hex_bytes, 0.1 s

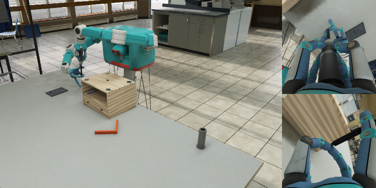R -453 671 1723, 75 12 -65, -62 -22 -76, 0, tips 0 -5 110, 76 0 122, 0 6 110, -76 0 122. L -439 526 1708, -13 99 9, -51 1 -86, 22, tips 0 16 122, 17 0 122, 0 -20 122, -19 0 122. Base. Camera 1588, 0 43 90, 100 0 0

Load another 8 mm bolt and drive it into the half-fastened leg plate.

8048027FE800800800FF8800800800800800800800800800800800800800800800800800800F16800800800800800800800800800800800800800800800
